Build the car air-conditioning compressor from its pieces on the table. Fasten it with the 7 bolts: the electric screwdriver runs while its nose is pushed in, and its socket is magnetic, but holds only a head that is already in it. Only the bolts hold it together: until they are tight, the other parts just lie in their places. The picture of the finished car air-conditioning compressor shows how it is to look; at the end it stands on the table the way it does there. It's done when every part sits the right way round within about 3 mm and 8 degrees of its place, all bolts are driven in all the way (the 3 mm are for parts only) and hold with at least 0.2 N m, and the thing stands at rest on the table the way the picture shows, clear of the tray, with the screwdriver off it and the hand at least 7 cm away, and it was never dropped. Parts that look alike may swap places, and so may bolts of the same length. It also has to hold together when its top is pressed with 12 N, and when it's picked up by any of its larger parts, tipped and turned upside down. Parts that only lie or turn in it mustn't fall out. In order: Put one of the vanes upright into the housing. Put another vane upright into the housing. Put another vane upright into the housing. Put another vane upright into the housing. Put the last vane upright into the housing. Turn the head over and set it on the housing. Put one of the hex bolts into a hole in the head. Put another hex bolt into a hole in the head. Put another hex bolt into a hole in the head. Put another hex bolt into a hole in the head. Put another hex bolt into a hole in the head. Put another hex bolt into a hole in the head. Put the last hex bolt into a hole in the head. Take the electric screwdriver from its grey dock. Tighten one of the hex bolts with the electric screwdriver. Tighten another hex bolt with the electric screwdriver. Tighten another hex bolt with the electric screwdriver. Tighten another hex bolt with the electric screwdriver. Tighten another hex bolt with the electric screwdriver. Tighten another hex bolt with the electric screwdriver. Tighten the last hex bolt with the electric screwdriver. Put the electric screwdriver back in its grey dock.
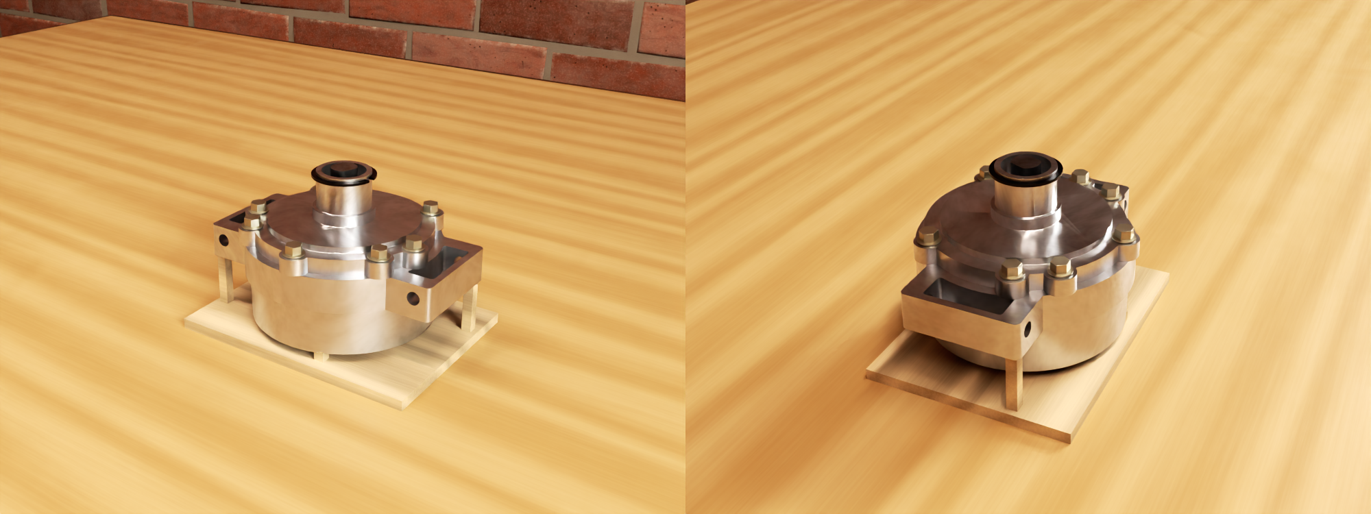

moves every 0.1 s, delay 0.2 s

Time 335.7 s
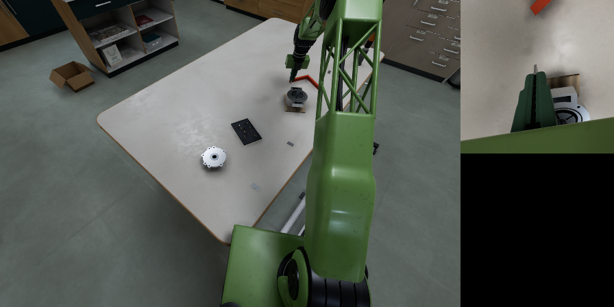C555 R588666491500600501600500498002e575538396 E510555

R513476471500481500500
R515479468500482500500
R515485467500482500500
R514492468500482500500
R510499470499482500500
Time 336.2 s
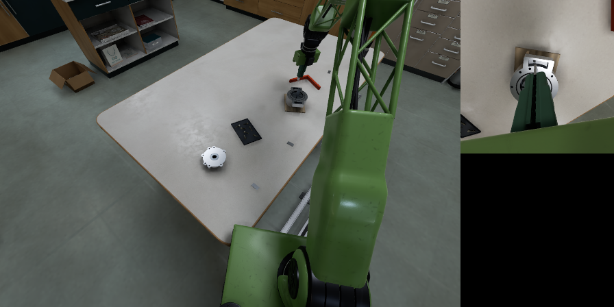C555 R593653477500600502595499532002e577522384 E510555

R508504470499482500500
R507508471499482500500
R505507473500483500500
R501509480500486500500
R496511491499491499500
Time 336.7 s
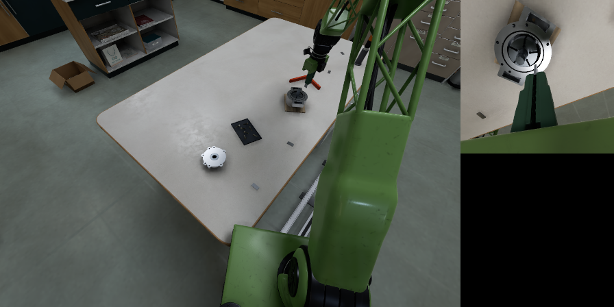C555 R599653460500600502579499562002e581513375 E510555

R494511500499496499500
R495508503
hold
hold
R500500500
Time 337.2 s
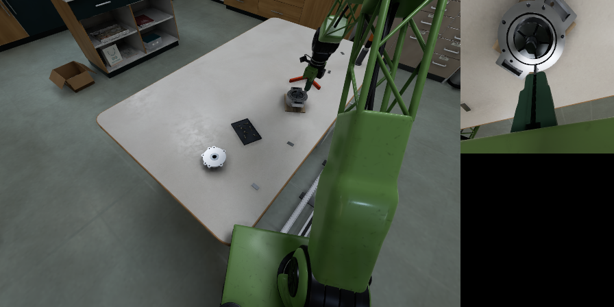C555 R598657456500600501569499572002e580513375 E510555

hold
hold
R500500500500499500500
hold
hold
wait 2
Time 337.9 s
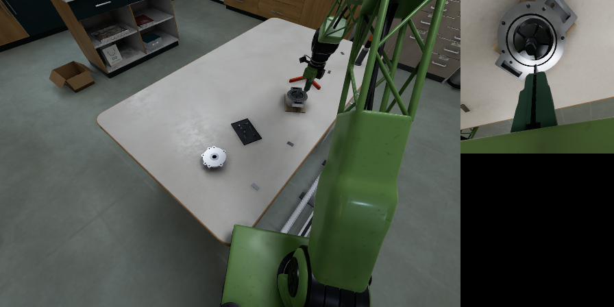C555 R597658456500600501568499573002e581513375 E510555

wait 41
R499503501
R498505502
R498506503
R498505502
R498505502
R498504501
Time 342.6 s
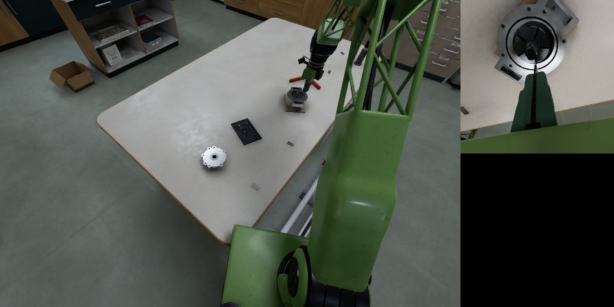C555 R597660457500600501568499573002e580514376 E510555

R499504501
R499505501
R498505502
R498505502
R498505502
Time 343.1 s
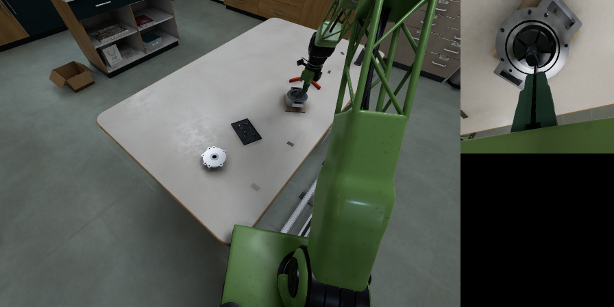C555 R596662457500600501568499573002e580516378 E510555

R499505502
R499504501
R499503500
R499502500
R500502500
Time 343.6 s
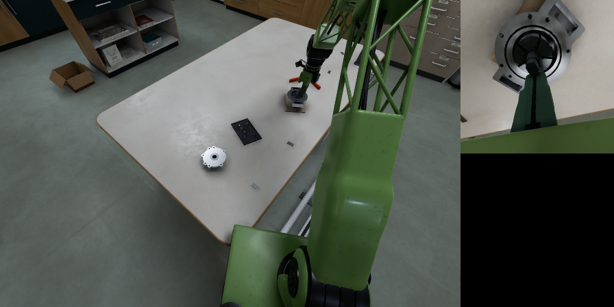C555 R595665458500600501568499573002e580518380 E510555

hold
R500503500
R500504500
R500500500
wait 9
R500502500
R500503500
R500504500
hold
hold
R500503499
R500503500
R499503500
R500503501
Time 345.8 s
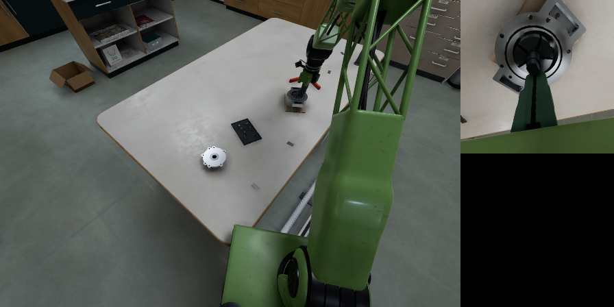C555 R595665458500600502568499573002e580518380 E510555

hold
R501504501
R501503500
R501503499
R500503498
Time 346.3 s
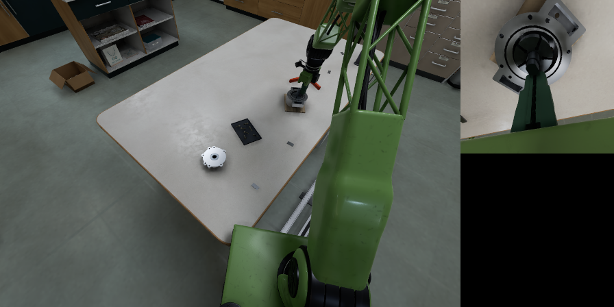C555 R595665458500600501568499573002e580518380 E510555

hold
hold
R499504499
R498504500
R498503500
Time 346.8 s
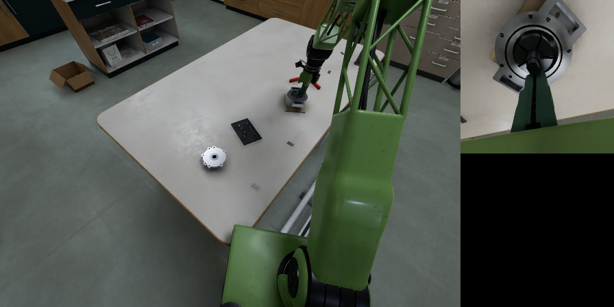C555 R595665458500600502568499573002e580518380 E510555

R498503501
R498503502500500501500
R499503503
hold
R501504502
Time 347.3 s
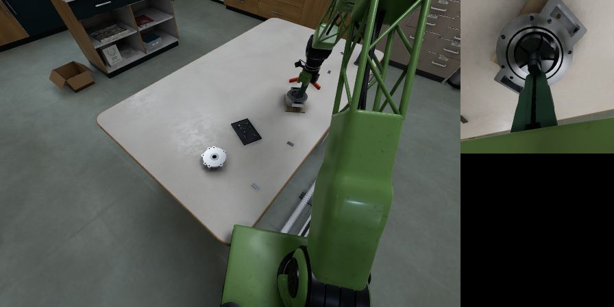C555 R594665458500600501569499573002e579518380 E510555

hold
R502503501
R503503501
R503503500
R503503499
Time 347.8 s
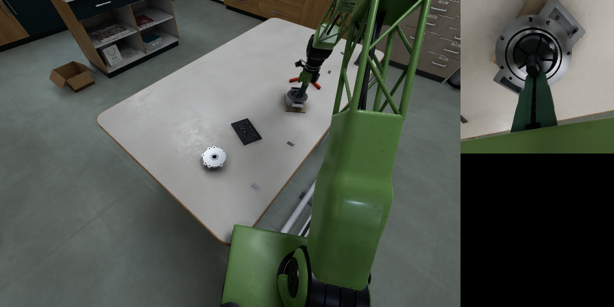C555 R595665459499600501568499573002e580518380 E510555

R503503498
R503503498
R503503498
R502503498
R500502499
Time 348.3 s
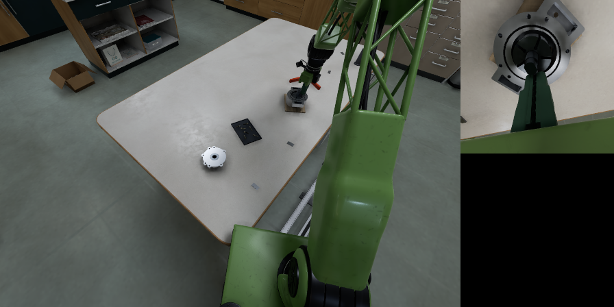C555 R596665458499600502569499573002e580518380 E510555

R500502500
R500502500500500500500
R500502500
R500502500
R500504500
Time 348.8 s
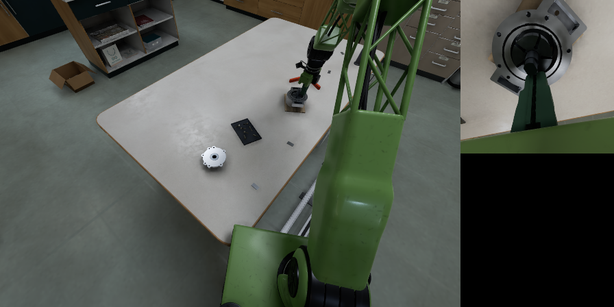C555 R596666458499600502569499573002e580518380 E510555

R500504500
R500504501
R500504501
R500504500
R500504500
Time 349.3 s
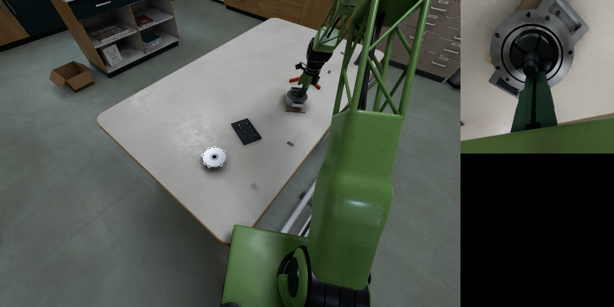C555 R595668458499600502569499573002e581519381 E510555

R500504500500500501500
R500504500
R501504500
R500504500
R500504500
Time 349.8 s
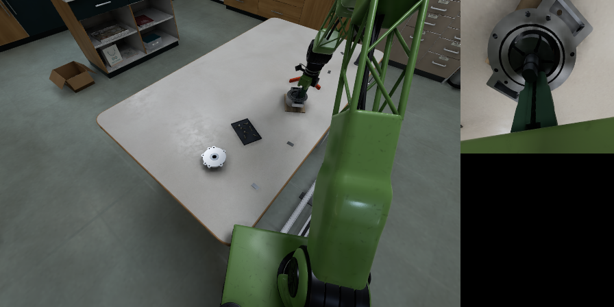C555 R595670458498600502568500573002e581521382 E510555

R500504500
R500504500
R500504500
R500505500
R500506500
R500505500
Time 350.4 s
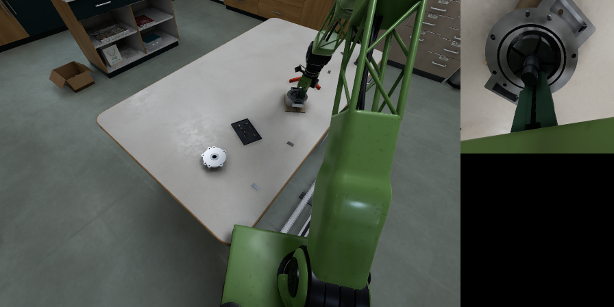C555 R596671458499600502569500573002e581522383 E510555

hold
R500504500499500500500
R500504500499500499500
R500500500500500500500
hold
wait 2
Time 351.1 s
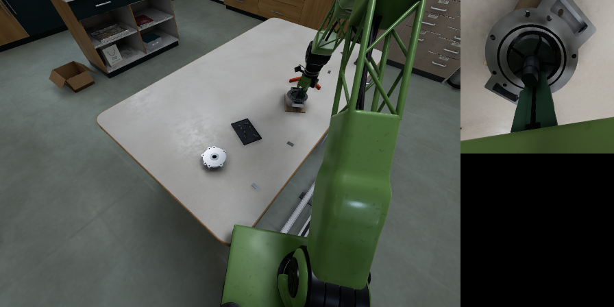C555 R595671458499600501569500573002e581522383 E510555

hold
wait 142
R500499501500500499500
R500498501
hold
R501499501501500500514
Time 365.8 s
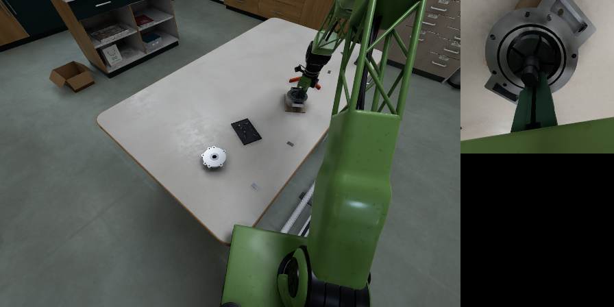C555 R595671458499600501569500573002e581522383 E510555

R500499501501500500504
R500499500
R500499499
R502495499
R505487499500501500500
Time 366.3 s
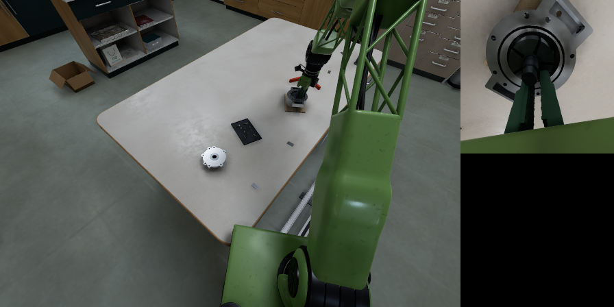C555 R595670458500600502568499573010e581521382 E510555

R512484504501504501500
R521489517503510503500
R528498528504514504504
R531505534505516504500
R532508536506517504506
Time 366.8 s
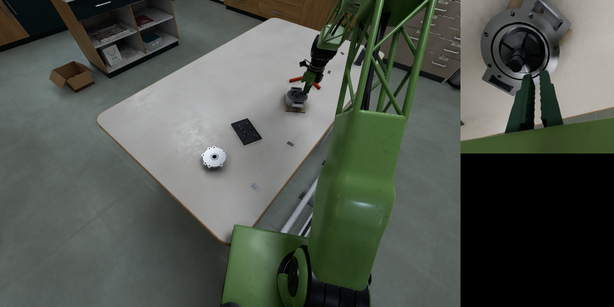C555 R601665461498600504574499568010e584520380 E510555

R532509537506517504500
R531508538507517503500
R530506540508517503500
R529504541508517502505
R529504542508517502500
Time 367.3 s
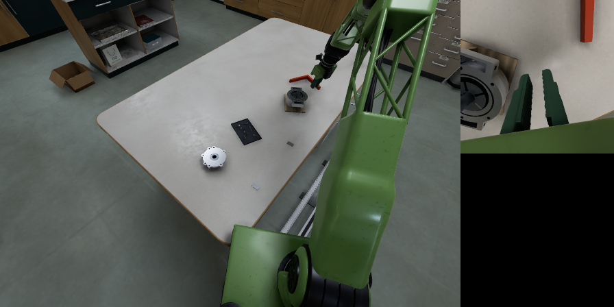C555 R617669480494599515591500542017e596531387 E510555

R529505543508517502503
R529508544509517501500
R528509544509517500500
R528506543509517500500
R529504541509517499505
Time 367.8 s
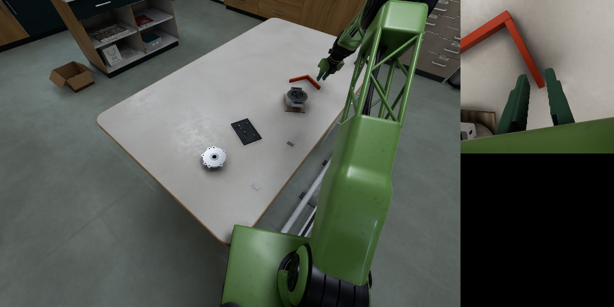C555 R633671503497595530599500512024e604546394 E510555

R529503540508517499500
R528502539508517498503
R528502536509517498500
R527502534509516497500
R528503533508516497500
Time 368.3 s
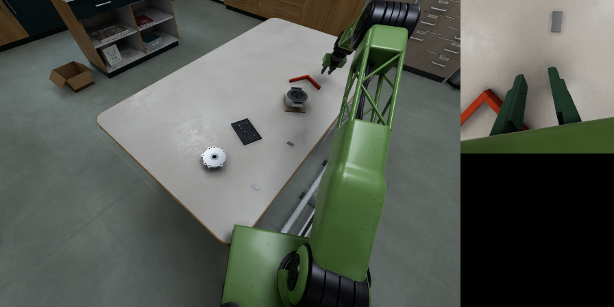C555 R649674524508591542598500480031e608563401 E510555

R523506528506513497503
R515511518504508498500
R508512510503504499500
R503509504501502499500
R501504501
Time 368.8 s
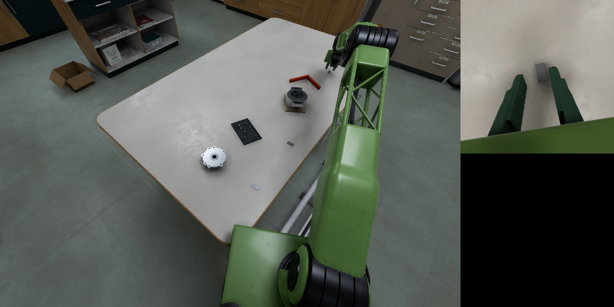C555 R661676539522585548590500457034e611580408 E510555

hold
R500501500
hold
hold
hold
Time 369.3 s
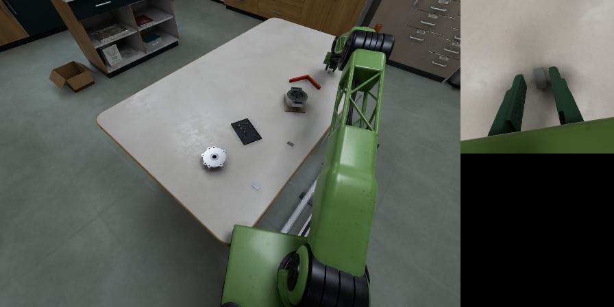C555 R662679540524584548590500456034e611583408 E510555

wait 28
R500501500500500500492
R501502500
R501503499
R502504499
R501503499
R501503500
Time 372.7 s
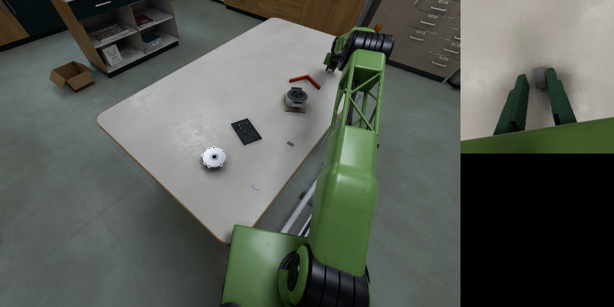C555 R662680540524584548590500456026e611583409 E510555

R500502500
R500503500
R500503499
R500502499
R500503500
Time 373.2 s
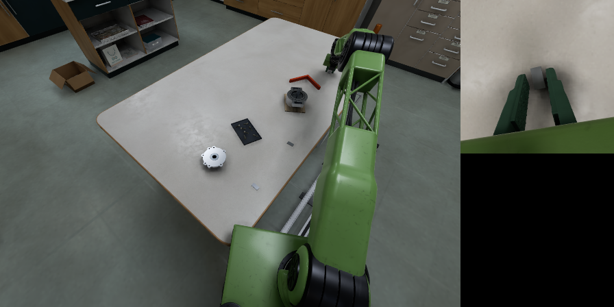C555 R662682540524584548590500456026e611584409 E510555

R500503500
R500505500
R500506500
R500501500
hold
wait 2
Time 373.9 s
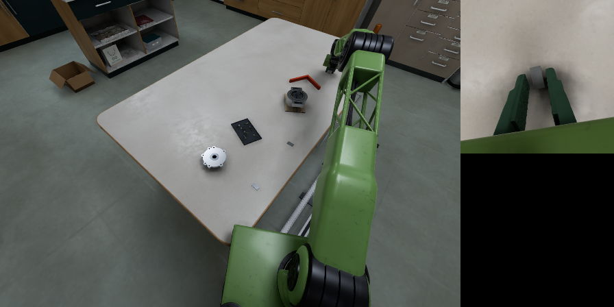C555 R662682539524584548590500456026e611584409 E510555

hold
hold
R500501500500500500490
R500501501
R500502501500500500475
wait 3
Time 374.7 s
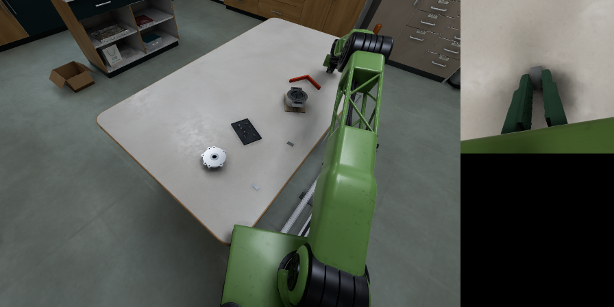C555 R662682540524584548590500456015e611584409 E510555

hold
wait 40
R500500500
R498493499499501501500
R495484497498501501500
R484481493494503503500
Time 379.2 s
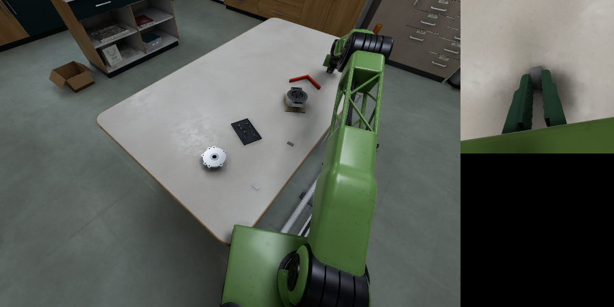C555 R662682540524584548590500456014e611584409 E510555

R471487487489506506500
R462492485485508508500
R460490484485509509500
R460490484485509510500
R458490483485508511500
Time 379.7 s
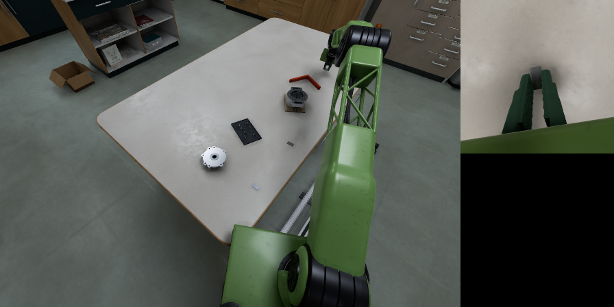C555 R652675535520592534586500449014e605580409 E510555

R457492483485508511500
R457493482485509511500
R455494481486509512500
R454496480486508512500
R452496478487508513500
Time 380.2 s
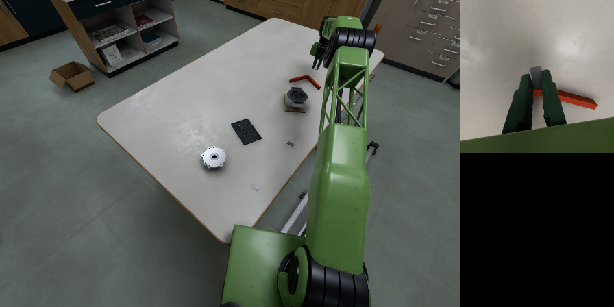C555 R630670526505600507577500436014e597582413 E510555

R449497478487509513500
R448497478488509513500
R449502479488508514500
R451503480488508515500
R452502481489509515500
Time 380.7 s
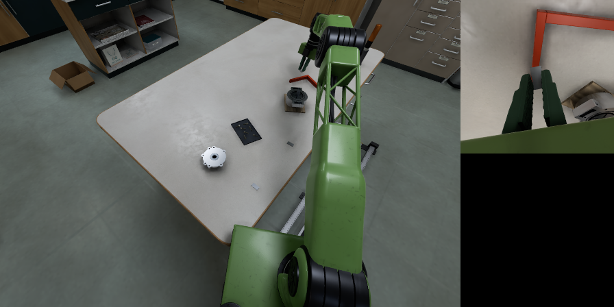C555 R604668515482597485566500424014e591582414 E510555

R453502483489509515500
R456502483490509515500
R459505484491509516500
R461504483491508516500
R460505485491508516500
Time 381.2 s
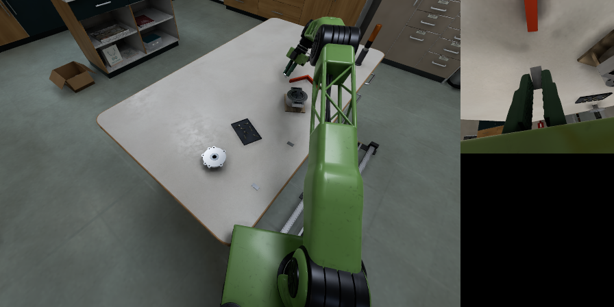C555 R579670505455585472553500415014e586580414 E510555

R458505488492509516500
R461504489493509516500
R464504490494508516500
R473509493495506512500
R484514496497503507500
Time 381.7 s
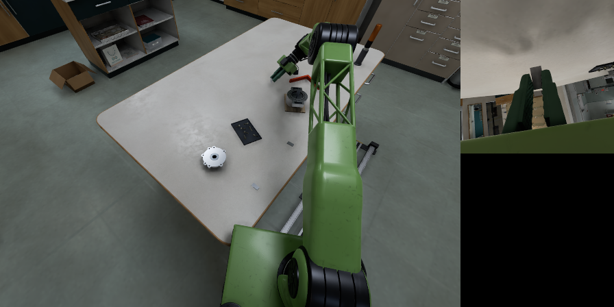C555 R558672498429564470539500408014e584580415 E510555

R492513498
R497509499500501501500
hold
R500502500
hold
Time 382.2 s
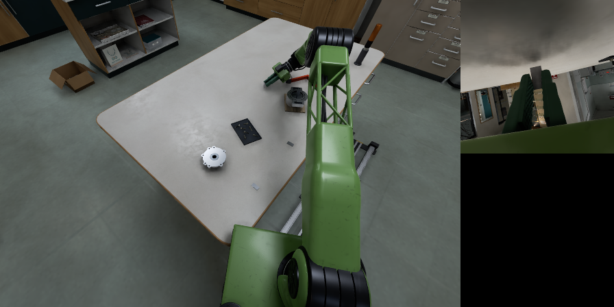C555 R550677495421554472534500406014e583583416 E510555

hold
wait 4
R500501500
R499502500
R499503500500500501500
R500503500
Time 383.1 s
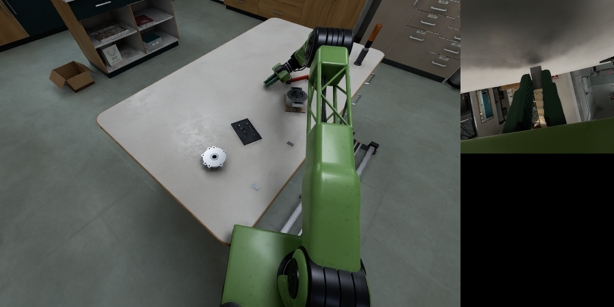C555 R550678495420554472533500406014e583583416 E510555

R500503500
R500502500
R500503500
R500504500
R500500500
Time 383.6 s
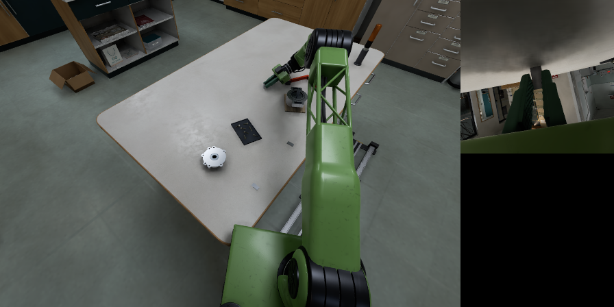C555 R550679495420553472533501406014e583584416 E510555

hold
hold
hold
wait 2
R499501500500500500515
R499501500500500500514
